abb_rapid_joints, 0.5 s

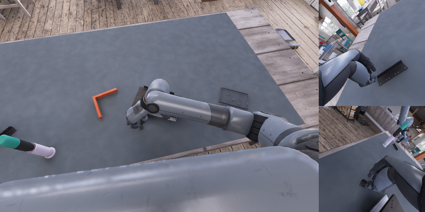R joints 25 31 -61 111 59 -63 -39, 360 56 46, 0 0 -100, -24 97 0, 10, tips 17 34 123, 25 60 125, 6 60 124, -13 40 67. L joints -18 91 -37 79 29 -13 97, 358 731 63, 0 0 -100, -67 -74 0, 10, tips 16 -33 124, 25 -60 124, 6 -60 124, -13 -40 66. Torso joints 715. Base. Camera 113 -8 689, 45 -6 -89, -12 -99 0
T_ROB_R: MoveAbsJ [25.0,30.6,-61.2,110.6,58.5,-63.1,-39.3], vmax, fine, tool0;
T_ROB_R: g_MoveTo 9.9;
T_ROB_R: Set_thumb [16.8,33.7,123.4];
T_ROB_R: Set_index [24.7,60.3,124.6];
T_ROB_R: Set_middle [5.6,59.8,124.4];
T_ROB_R: Set_ring [-13.1,40.0,66.7];
T_ROB_L: MoveAbsJ [-18.1,91.2,-37.2,79.0,28.9,-13.4,96.6], vmax, fine, tool0;
T_ROB_L: g_MoveTo 10.1;
T_ROB_L: Set_thumb [16.3,-33.3,123.6];
T_ROB_L: Set_index [24.7,-60.2,124.3];
T_ROB_L: Set_middle [5.6,-59.6,124.3];
T_ROB_L: Set_ring [-13.1,-40.3,66.5];
Set_torso [714.7];
Set_base [0.0,0.0,0.0];

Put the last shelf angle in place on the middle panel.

T_ROB_R: MoveAbsJ [23.9,30.8,-62.2,110.8,57.3,-62.3,-39.3], vmax, fine, tool0;
T_ROB_R: g_MoveTo 9.8;
T_ROB_R: Set_thumb [16.9,33.8,123.6];
T_ROB_R: Set_index [24.3,59.7,124.8];
T_ROB_R: Set_middle [5.6,60.0,124.4];
T_ROB_R: Set_ring [-13.2,40.3,66.0];
T_ROB_L: MoveAbsJ [-18.0,91.2,-37.2,79.0,29.0,-13.5,96.5], vmax, fine, tool0;
T_ROB_L: Set_thumb [16.4,-33.3,123.6];
T_ROB_L: Set_index [24.5,-59.7,124.3];
T_ROB_L: Set_middle [5.6,-58.9,124.3];
T_ROB_L: Set_ring [-13.2,-40.3,66.6];
